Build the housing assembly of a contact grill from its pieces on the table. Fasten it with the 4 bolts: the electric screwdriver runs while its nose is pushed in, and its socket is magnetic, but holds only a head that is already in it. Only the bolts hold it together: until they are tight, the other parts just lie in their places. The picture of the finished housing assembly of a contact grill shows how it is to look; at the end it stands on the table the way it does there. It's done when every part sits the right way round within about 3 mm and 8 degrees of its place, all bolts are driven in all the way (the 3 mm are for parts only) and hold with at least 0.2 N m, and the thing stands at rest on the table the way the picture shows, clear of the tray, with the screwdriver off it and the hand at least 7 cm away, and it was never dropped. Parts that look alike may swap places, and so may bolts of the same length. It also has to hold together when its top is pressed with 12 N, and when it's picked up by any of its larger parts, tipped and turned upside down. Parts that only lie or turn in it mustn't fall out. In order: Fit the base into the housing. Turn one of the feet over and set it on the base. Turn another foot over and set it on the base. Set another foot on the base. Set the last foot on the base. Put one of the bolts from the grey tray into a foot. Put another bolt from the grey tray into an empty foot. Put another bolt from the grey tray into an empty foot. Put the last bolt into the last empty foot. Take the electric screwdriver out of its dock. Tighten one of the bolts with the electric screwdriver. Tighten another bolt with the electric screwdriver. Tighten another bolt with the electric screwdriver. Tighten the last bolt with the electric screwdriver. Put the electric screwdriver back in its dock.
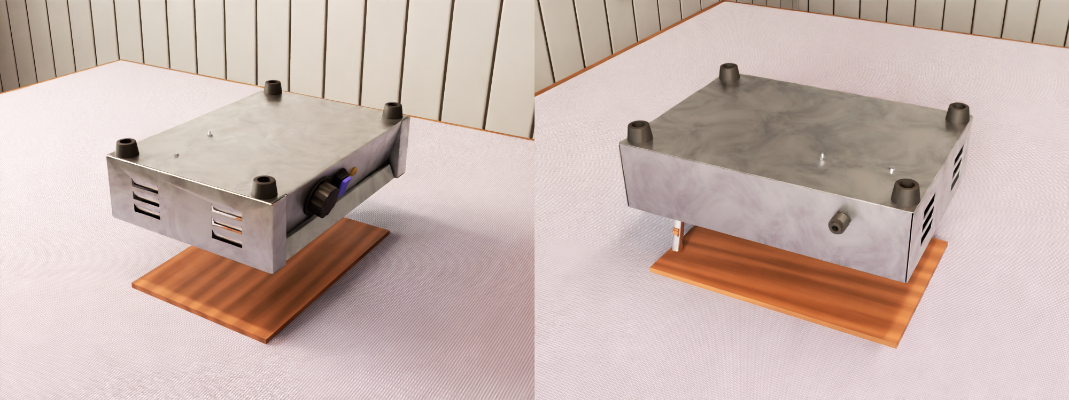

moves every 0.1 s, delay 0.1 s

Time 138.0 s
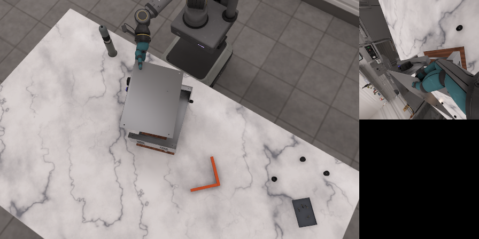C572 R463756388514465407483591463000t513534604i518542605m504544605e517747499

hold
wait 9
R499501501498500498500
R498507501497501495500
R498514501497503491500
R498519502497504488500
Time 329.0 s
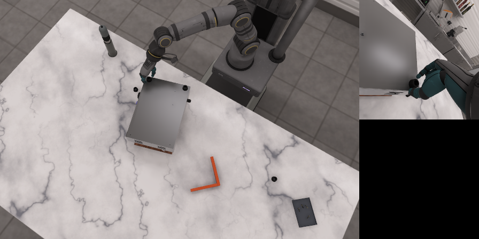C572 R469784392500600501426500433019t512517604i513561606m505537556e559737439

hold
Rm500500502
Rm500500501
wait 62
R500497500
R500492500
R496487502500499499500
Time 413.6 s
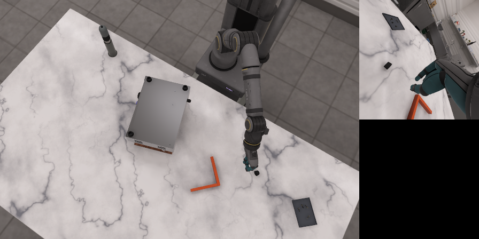C572 R572803300476596487521492403007t512525605i513553605m506536562e565740406

R536514498494492525500t500490500i500510500
R540517499495490528500i500510500
R540517499496490529500
R535518499497492525500
R525517499499494519500
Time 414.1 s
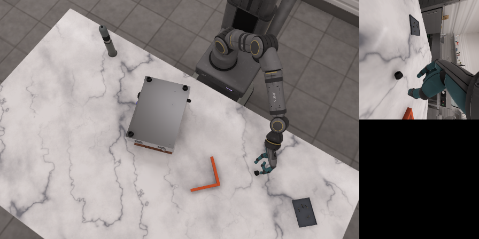C572 R588810298443577473537496407022t512515605i513564605m506536562e584745407

R513515499
R504511500500499504500
hold
hold
hold
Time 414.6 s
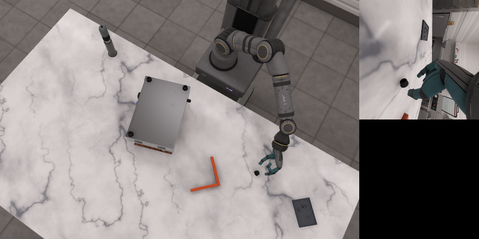C572 R593815298434569471541501409023t512515605i513565605m506536562e592752406

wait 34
R498503497500505500500
R497508494500513500500
R496513491500519500500
R495515490500521500500
R494515493500516500500
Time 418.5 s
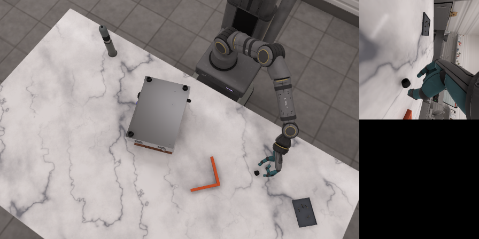C572 R592817297432569477532501405023t512515605i513565605m506536562e594757402

R492513496500509500500
R492511499
R492509499
R494507500
hold
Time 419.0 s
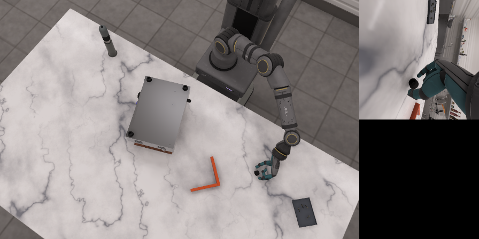C572 R589823295429569490514501401023t512515605i513565605m506536562e595765397

hold
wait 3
Rt500503500i500498500
Rt500506500i500495500
hold
Rt500505500i500495500
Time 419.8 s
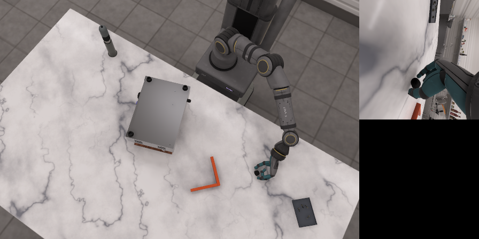C572 R589824295429569490515501401020t512517605i513563605m506536562e595765397

Rt500504500i500495500
Rt500504500i500495500
Rt500504500i500495500
Rt500504500i500495500
Rt500501499i500498499
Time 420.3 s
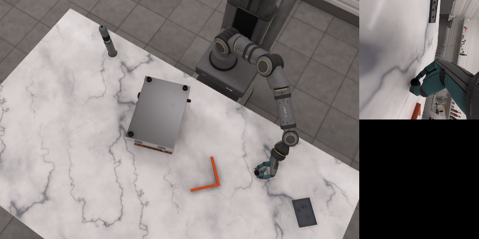C572 R589824295429569490515501401010t512523605i512556606m506536562e595765397

Rt501505498i501494498m500500499
Rt500506498i501494498m500500497
Rt501507499i501494499
Rm500500497
Rm500500497
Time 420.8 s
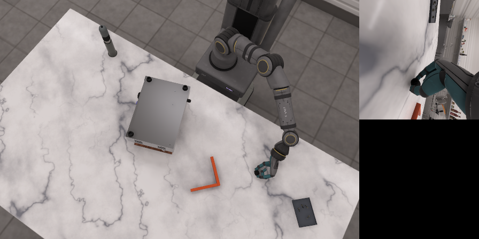C572 R589824295429569490515501401009t513524604i513555605m506536560e595765397

hold
Rt500506498m500500497
Ri501493498
Rm500500498
Rt500505499m500501498
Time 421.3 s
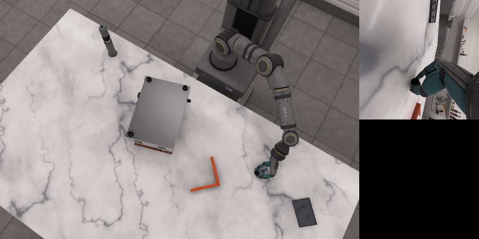C572 R589824295429569490515501401008t513524604i513555605m506536556e595765397

hold
Rt500506499i501494499
hold
hold
hold
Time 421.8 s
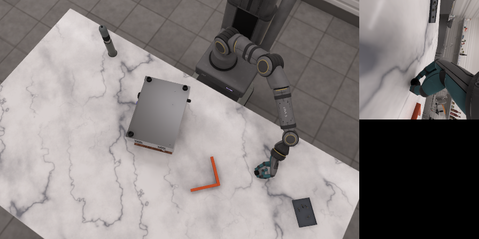C572 R589824295429569490515501401009t513524604i513555605m506537554e595765397

hold
hold
hold
hold
hold
hold
hold
hold
hold
hold
hold
hold
hold
hold
hold
hold
hold
Rt501506499
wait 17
Ri501494498
hold
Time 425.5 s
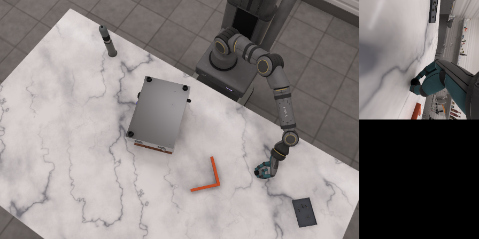C572 R589824295429569490515501401009t513524605i513555606m506537554e595765397

hold
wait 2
R499499500
R499488500
R499473500
R499458500
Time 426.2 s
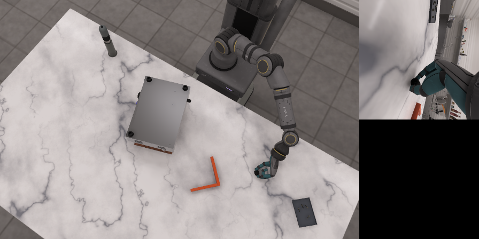C572 R589824295429569490515501401009t513524605i513554605m506537554e595765397

R500450500
R500447500
R499446500
R498449500t500507498i500493498
R499454501
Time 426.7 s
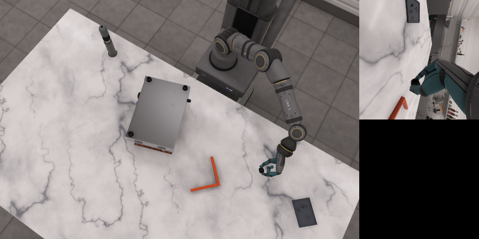C572 R589802295429569490515501401009t513525605i513554605m506537554e591758399

R498468501
hold
R499496500
hold
Ri501494499
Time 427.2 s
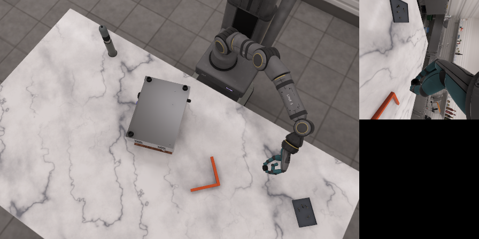C572 R589789295429569490515501401008t513525604i513554605m506537554e588756399

hold
hold
R499501500i501493498
R498505501500500498500t501506499
R496512502500500496500
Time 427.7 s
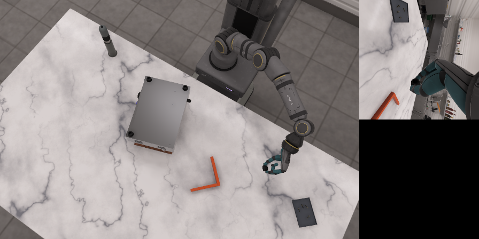C572 R589790295429569490515501401008t513525604i513554605m506537554e589756399

R494521503501500493500e501493506
R493530505502499489500
R493539508503499483500e497489509
R494546511504498475500t500507498e491486509
R498546513506497468500e484485506
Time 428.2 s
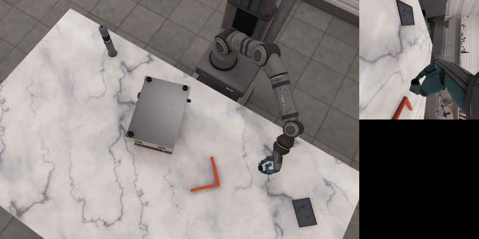C572 R587803297442581491516501401008t513524605i513554605m506537554e588752401

R502537512507496465500
R504526510507496464500e468487496
R505516507507497464500
R505509504508498464500e464497490
R505503501508500463500
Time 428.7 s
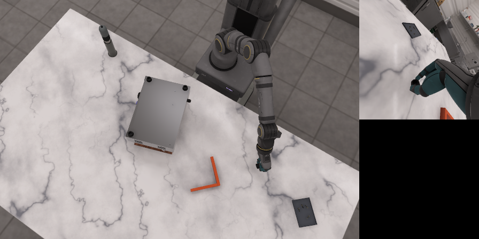C572 R590818302486599498521501402008t513525604i513554605m506537554e577747402

R504497498508502462500e467506487
R501491494507505462500
R498486491506507462500e474509489
R492482488504510465500
R487479487502513469500e482504495
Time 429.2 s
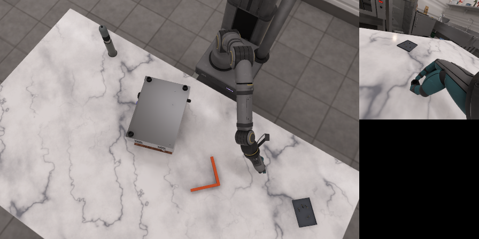C572 R593816300548588508515501401008t513525604i513554605m506537554e562749396

R484480487501514475500
R484483489500513481500
R487488493500510488500
R492493496
R496497499500502498500
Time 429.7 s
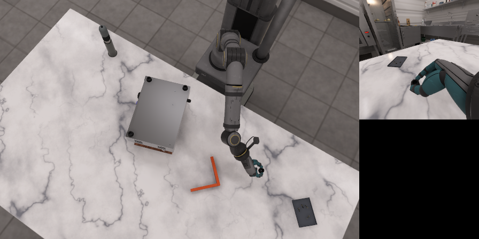C572 R588808295573568497496501400008t513525604i513554605m506537554e556749395

R499499500
hold
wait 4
R499502500
R499506500
R499512500
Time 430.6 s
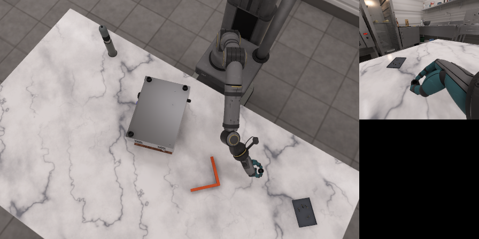C572 R587808295574567497495501400008t513525604i513554605m506537554e555749395

R499517500
R499522501
R499524501e500509493
R500524500
R500524500
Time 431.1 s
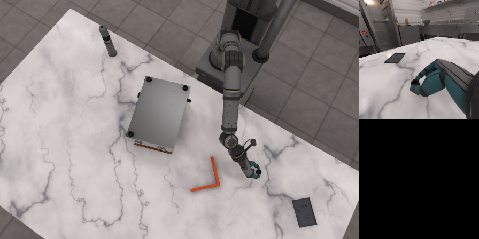C572 R587816295574567497495501400008t513525604i513554605m506537554e554752393

R499521500
R499516501
R500509501
hold
hold
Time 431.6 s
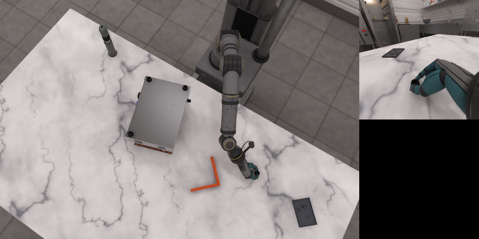C572 R587824294574567497495501400008t513525604i513554605m506537554e553756390

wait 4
Rt500505499i501495499
Rt500502500i500498500
Rt500499500i500501500
Rt500499500
Rt500498500i500502500
Rt500498500i500502500
R499500500t500495500i500505500
Rt500492500i500508500m500499504
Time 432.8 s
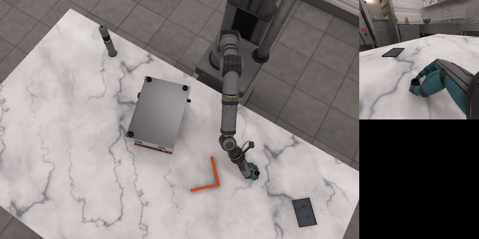C572 R588825295574567497495501400011t514523605i513556605m506537554e553756390

Ri500506500m500500505
Rt500496500m500500505
Rt499498500m499500505
hold
hold
